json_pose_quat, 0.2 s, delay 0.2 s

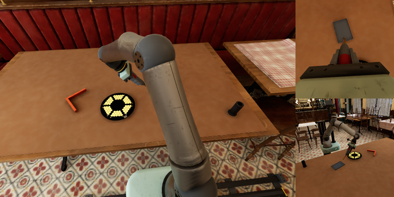R 573 132 137, 2 -59 -81, -100 -3 0, 30. Base. Camera 9 141 654, 63 -7 -77, -12 -99 0
{"arm": {"position": [0.573, 0.132, 0.137], "rotation": [0.215, 0.683, -0.662, 0.223], "gripper": 0.030}, "base": [0.000, 0.000, 0.000]}

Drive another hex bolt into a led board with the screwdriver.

{"arm": {"position": [0.570, 0.167, 0.157], "rotation": [0.111, 0.734, -0.658, 0.126], "gripper": 0.000}}
